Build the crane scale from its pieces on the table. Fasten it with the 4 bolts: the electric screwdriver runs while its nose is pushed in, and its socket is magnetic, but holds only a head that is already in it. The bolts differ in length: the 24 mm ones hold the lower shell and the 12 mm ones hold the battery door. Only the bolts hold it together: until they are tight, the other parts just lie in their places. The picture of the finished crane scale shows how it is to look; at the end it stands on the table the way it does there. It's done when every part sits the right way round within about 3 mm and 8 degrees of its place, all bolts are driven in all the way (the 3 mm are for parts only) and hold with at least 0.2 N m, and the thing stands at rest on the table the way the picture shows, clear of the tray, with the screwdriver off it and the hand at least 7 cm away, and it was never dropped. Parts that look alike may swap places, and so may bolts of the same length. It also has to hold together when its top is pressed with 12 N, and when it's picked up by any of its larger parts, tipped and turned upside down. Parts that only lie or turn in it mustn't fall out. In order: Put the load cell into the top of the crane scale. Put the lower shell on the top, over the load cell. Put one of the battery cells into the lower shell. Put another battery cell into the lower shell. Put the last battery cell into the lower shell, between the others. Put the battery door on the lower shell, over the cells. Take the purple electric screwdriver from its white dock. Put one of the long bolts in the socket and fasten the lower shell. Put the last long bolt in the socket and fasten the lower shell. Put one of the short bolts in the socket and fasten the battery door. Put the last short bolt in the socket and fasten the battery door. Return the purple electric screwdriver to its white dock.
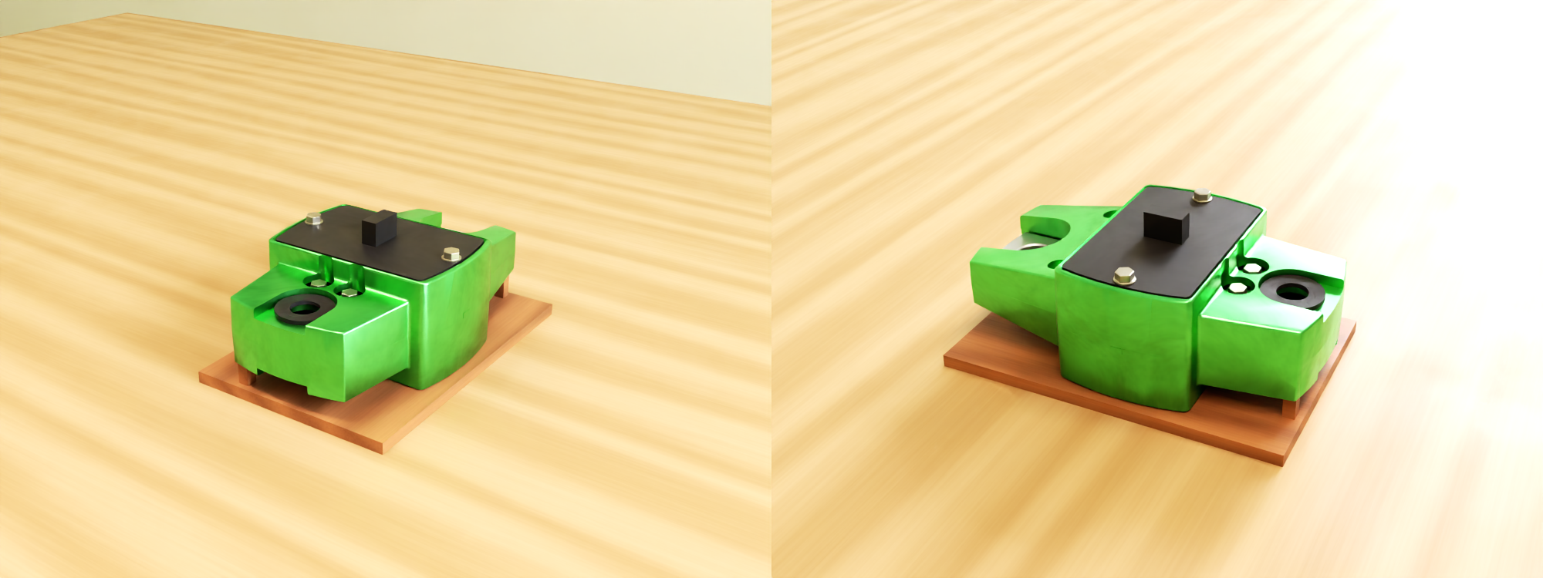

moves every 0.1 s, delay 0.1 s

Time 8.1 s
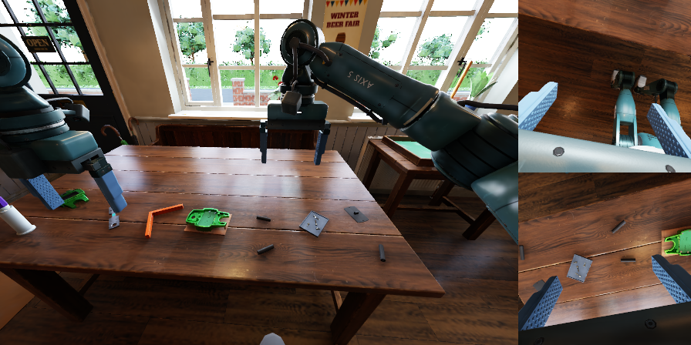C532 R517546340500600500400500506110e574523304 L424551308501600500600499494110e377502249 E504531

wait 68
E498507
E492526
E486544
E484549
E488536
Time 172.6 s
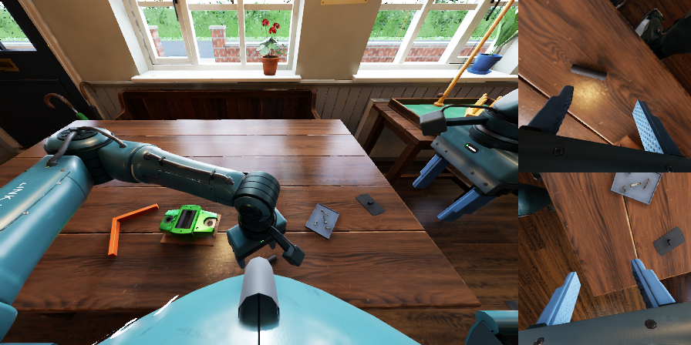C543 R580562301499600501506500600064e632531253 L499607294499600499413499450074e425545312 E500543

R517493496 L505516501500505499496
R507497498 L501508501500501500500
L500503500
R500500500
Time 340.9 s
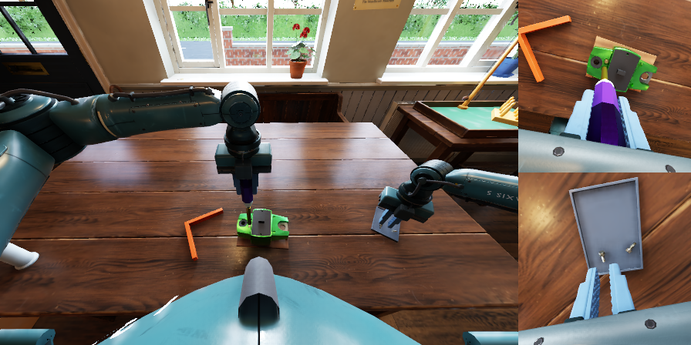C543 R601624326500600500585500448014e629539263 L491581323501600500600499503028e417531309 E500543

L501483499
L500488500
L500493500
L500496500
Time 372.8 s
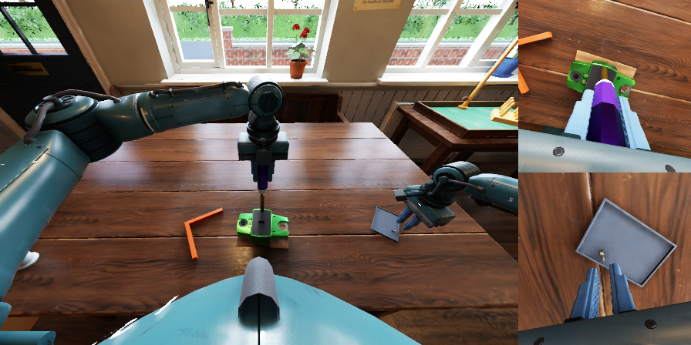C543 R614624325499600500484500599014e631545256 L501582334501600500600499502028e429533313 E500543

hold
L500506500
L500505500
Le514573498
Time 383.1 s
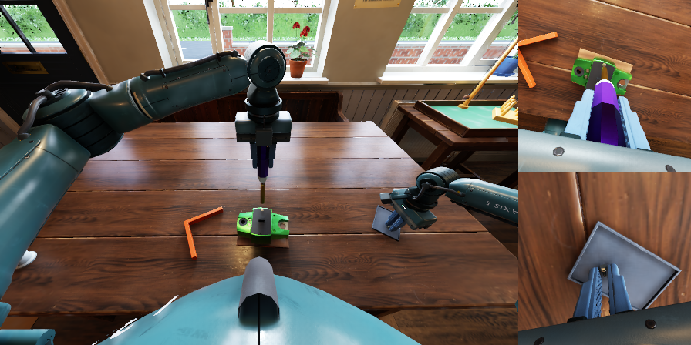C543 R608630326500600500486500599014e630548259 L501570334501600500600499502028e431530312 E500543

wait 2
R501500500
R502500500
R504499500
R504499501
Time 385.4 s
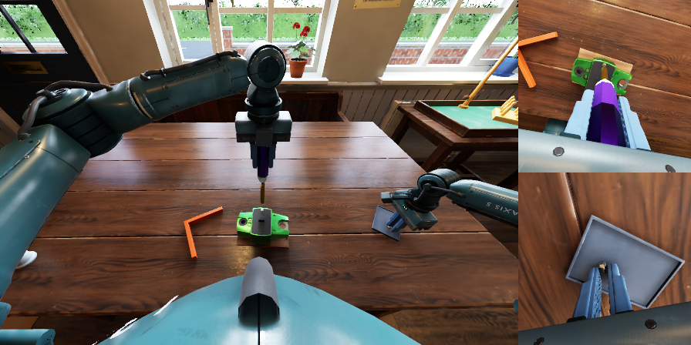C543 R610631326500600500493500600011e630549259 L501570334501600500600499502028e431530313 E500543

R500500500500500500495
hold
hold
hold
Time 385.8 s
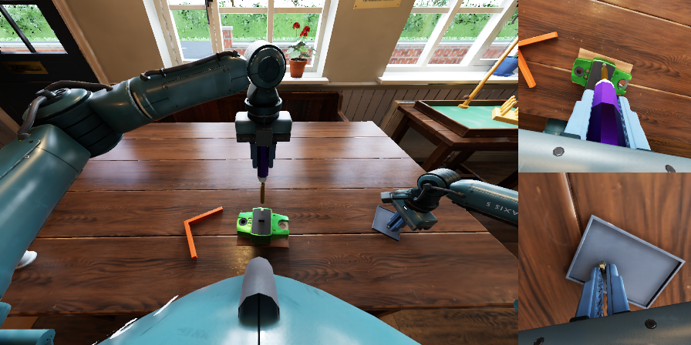C543 R610631326500600500493500600007e630549259 L501570334501600500600499502028e431530312 E500543

R499500500
R498500500
R497500500
hold
R499500500500500500493
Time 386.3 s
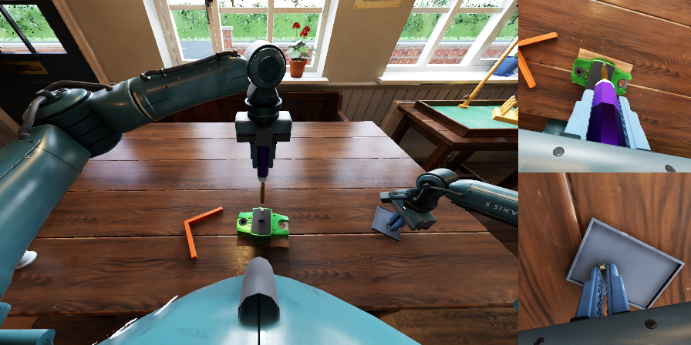C543 R609631326500600500493500600007e630549259 L501570334501600500600499502028e431530312 E500543

hold
hold
hold
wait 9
R500495500 L497495500
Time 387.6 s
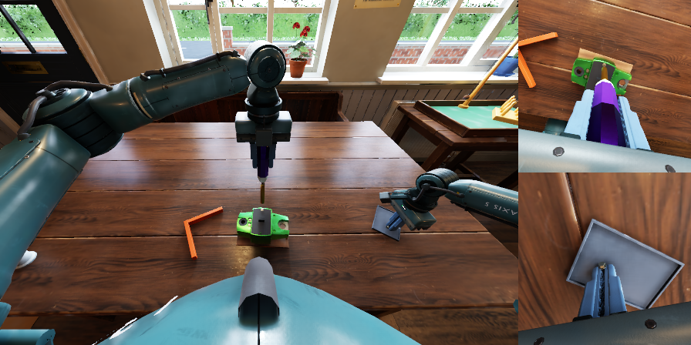C543 R609631326500600500493500600003e630549259 L501570334501600500600499502028e431530312 E500543

R499488500 L492491500
R495476500499500502500 L482482500e484485495
R489466500499499504500 L472475500e476477492
R474465502498499509500 L467470501e472471488
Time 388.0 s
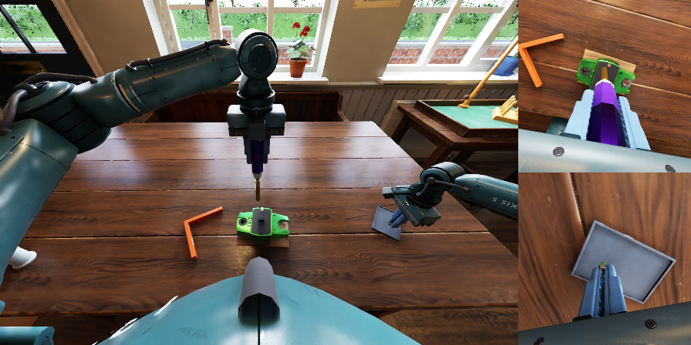C543 R607624326498600500493500600003e630547258 L496565334501600500600499502028e427528312 E500543

R457474503497498514500 L467470501e474474487
R444486503496497519500 L475480501
R438492504497497521500 L485491501
R437495503497498521500 L493499501
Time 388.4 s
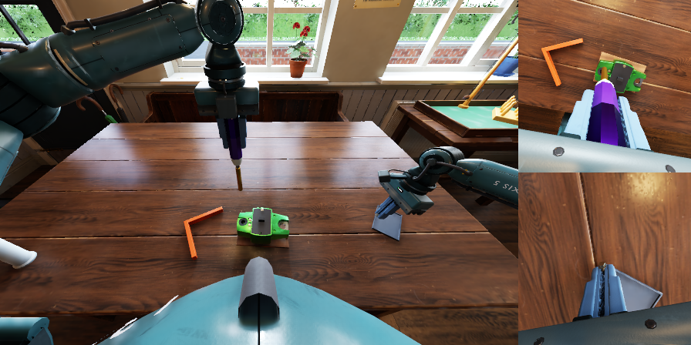C543 R589615327477597495490502599003e630547261 L484555335501600500600499502028e417518307 E500543

R438494503496498521500
R439493503496498521500
R438492504497497522500
R439492503497497521500e487513520
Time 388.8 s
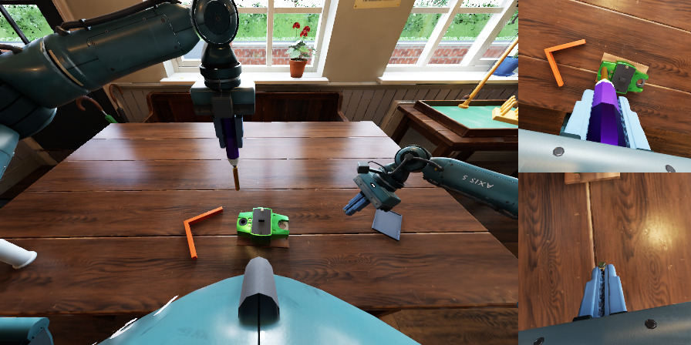C543 R563612329450586489486504599003e626552268 L483555335501600500600499502028e416519306 E500543

R439491503496498521500
R440491503496498521500
R440492504497498522500
R441492504497498521500
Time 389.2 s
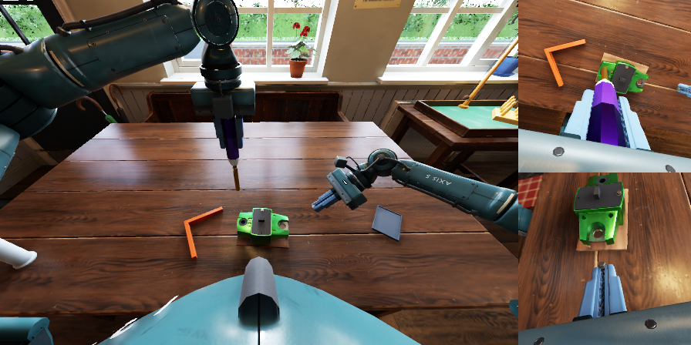C543 R538609330427566483481504598003e620558276 L483555335501600500600499502028e416519306 E500543

R441492503496498521500
R441492504497498521500
R441494504497498521500e466528518
R442492504497498521500
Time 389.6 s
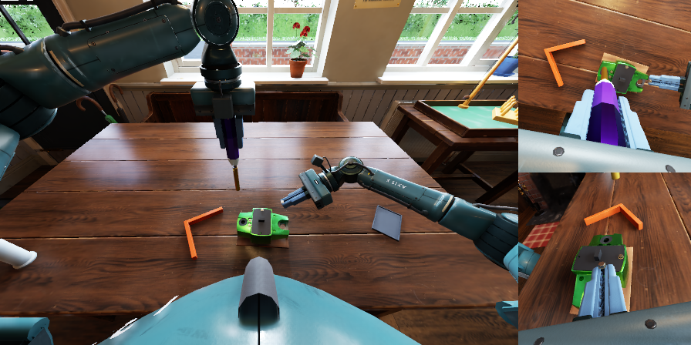C543 R513605332411541477476503597003e609570284 L483555335501600500600499502028e416519306 E500543

R444491503496498520500
R449490501497498517500
R456492499498499512500
R467493497499500507500
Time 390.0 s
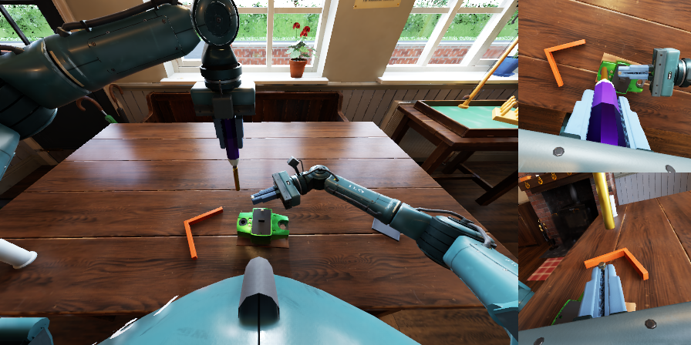C543 R491602332405515473472501596003e593581290 L483556335501600500600499502028e416519306 E500543

R479495496
R490497497
hold
hold
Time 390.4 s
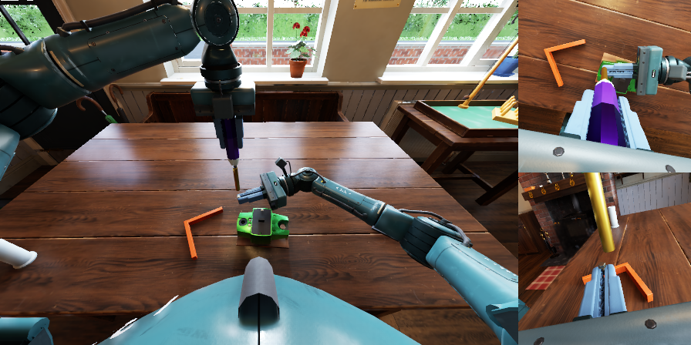C543 R483600331404511473473500596003e586584291 L483556335501600500600499502028e416519307 E500543

R500500500
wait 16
L500501498
L500502496
L500504494
L501504493
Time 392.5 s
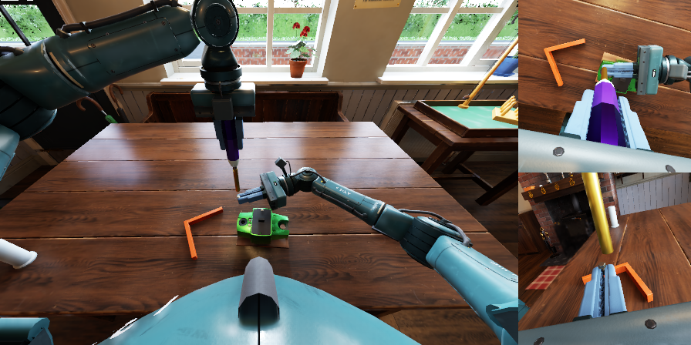C543 R483600331404511473473500596003e586584291 L483556334501600500600499502028e415519306 E500543

L501504494
L500504497
L500505499
L500505499
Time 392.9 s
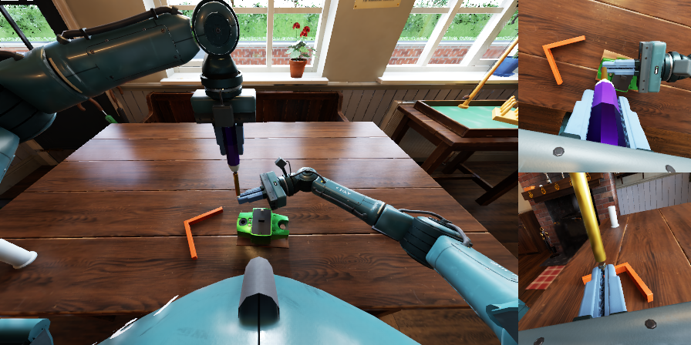C543 R483600331404511473473500596003e586584292 L483559332501600500600499502028e414520306 E500543

L500504499
L499504500
L499506500
L500507500
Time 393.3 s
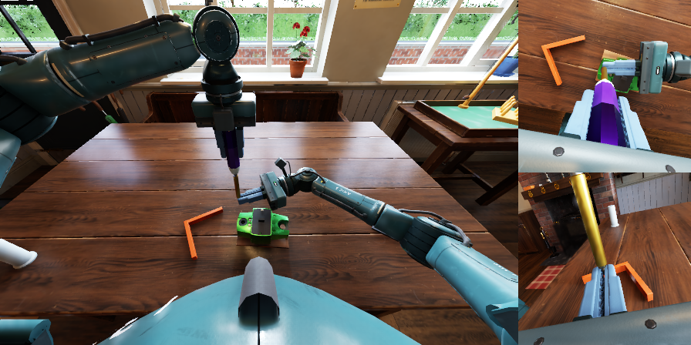C543 R483601331404512473473501596003e586584292 L483560332501600500600499502028e414521307 E500543

hold
L500504500
L500501500
L500498500
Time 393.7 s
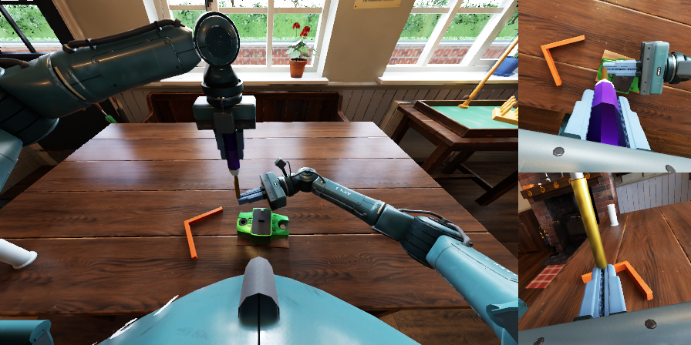C543 R483601331405512473473500596002e586584292 L483561332501600500600499502028e414522307 E500543

L500498500
hold
hold
hold
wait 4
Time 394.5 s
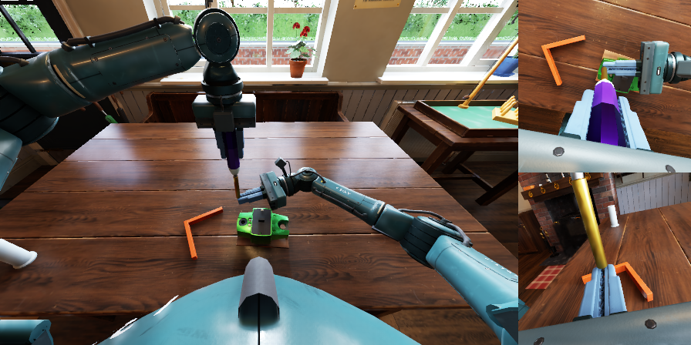C543 R483601331404512473473500596003e586584292 L483560332501600500600499502028e414521307 E500543

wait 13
L500500500
L500499500
L500498500
R500500500500500501514
R500500500500500500511
R500501500500500500500
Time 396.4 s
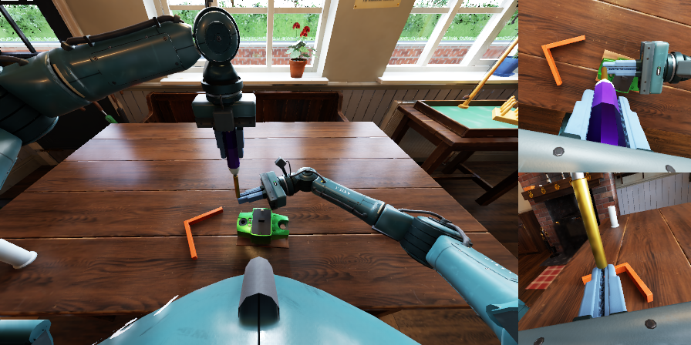C543 R483600331404511473473500596011e586584292 L483560332501600500600499502028e414521307 E500543

L500498500
R501501500
R504500501
R510499502 L501499499
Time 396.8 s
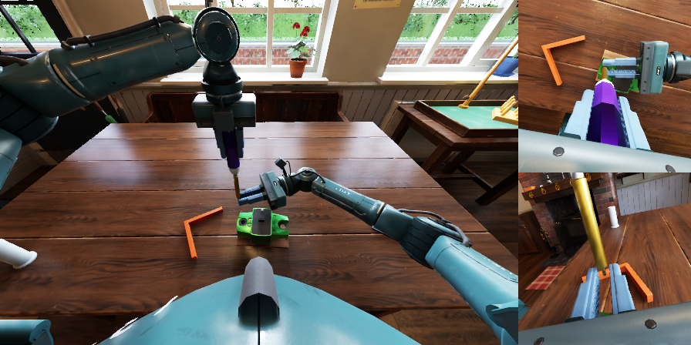C543 R483600331404511473472500596014e586584291 L483560332501600500600499502028e414521307 E500543

R521497503499502498500 L503500495501500500500
R531493503498504495500 L506502490502500500500
R540489499495509490500 L512505481504500500500
R544484492491514484500e556464481 L519509472506500500500e507496501
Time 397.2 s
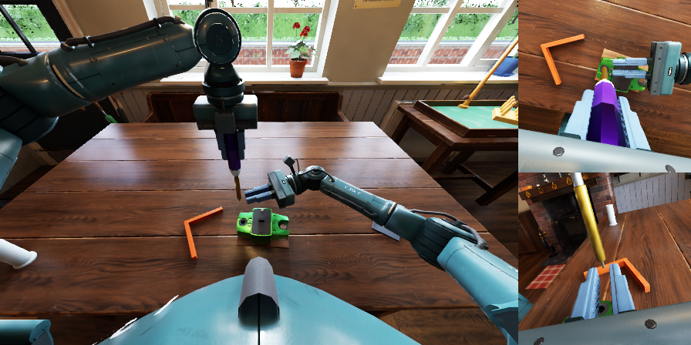C543 R493598332404515476477503597014e597579288 L485561329501600502600499502028e415521307 E500543

R546482486489518480500 L524512463507500500500
R547482484488519480500 L527513458508500500500
R547483483488519480500 L526515460507500500500
R548483482488518480500 L522517467506500500500
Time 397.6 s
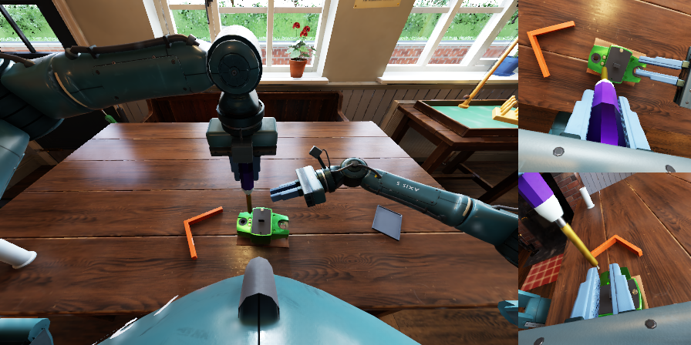C543 R510592328407536494502519598014e615564280 L494565316500599512600499502028e419519308 E500543

R549482482488518479500 L514517479
R549483482488518479500 L506515491501500500500
R550483483487519479500 L502510497
R550483483487519479500
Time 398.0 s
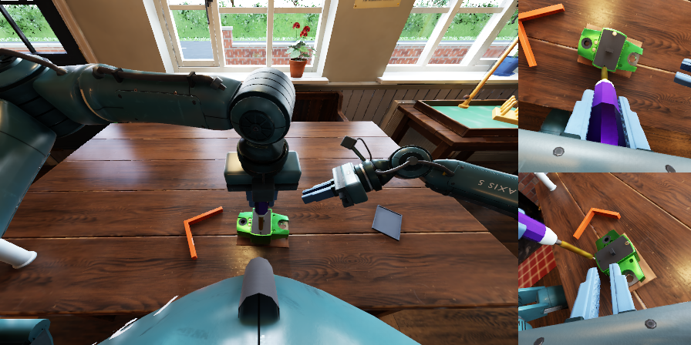C543 R530584321422562509534529589014e628546265 L500572307500598517600500503028e426520310 E500543

R550483483488519479500
R550483482488518479500
R551483481487518479500
R551483481487518478500
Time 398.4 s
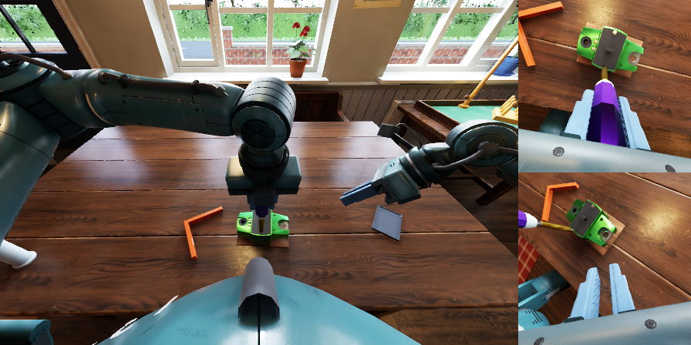C543 R553576312451586515568527568014e633538250 L500573306500598517600500503028e427521310 E500543

R552481480487519478500
R552479480487519478500
R548479481488517480500
R542482483489515482500
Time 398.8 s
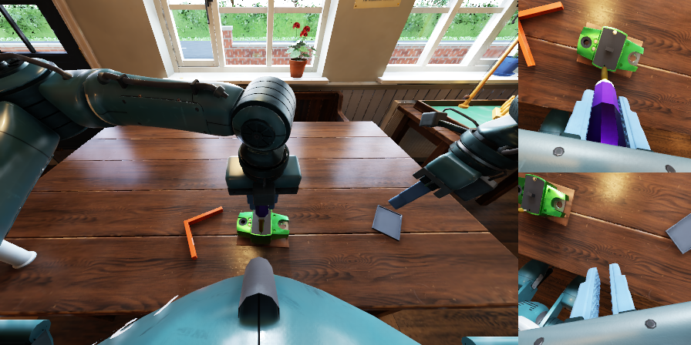C543 R574568304482598509590513542014e633536246 L500573306500598517600500503028e427521310 E500543

R531486487492511487500
R520491491494507491500
R510495495
hold
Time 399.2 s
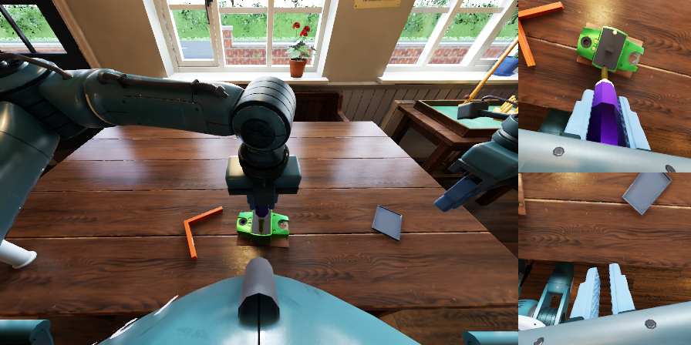C543 R585564299498600502596501528014e633536246 L500573306500598517600500503028e427521310 E500543

R501500500
hold
R500500500
hold
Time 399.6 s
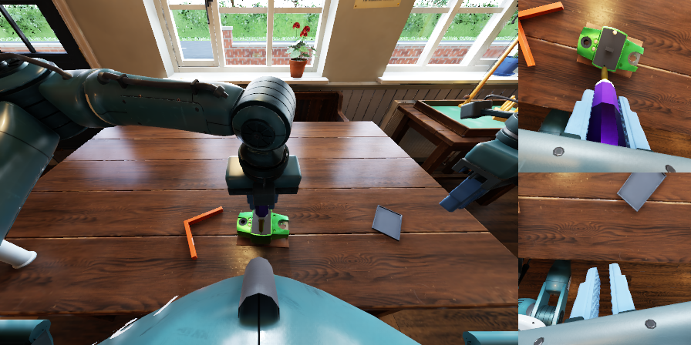C543 R586563299499600500596501528014e633535247 L500573306500598517600500503028e427521310 E500543

hold
hold
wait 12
L500500501
L500502502
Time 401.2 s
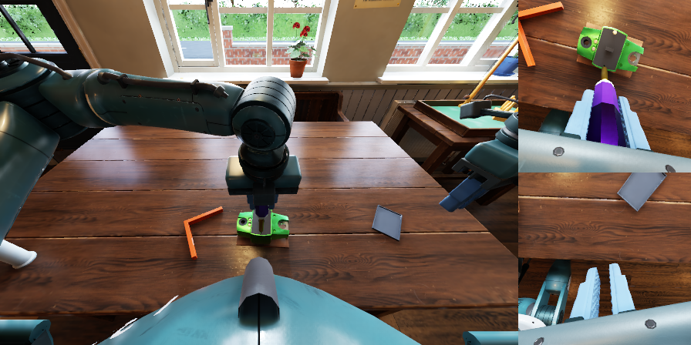C543 R586563299499600500596501528014e633535247 L500573306500598517600500503028e427521310 E500543

L500504503
L500505503
L500504502
L500503501
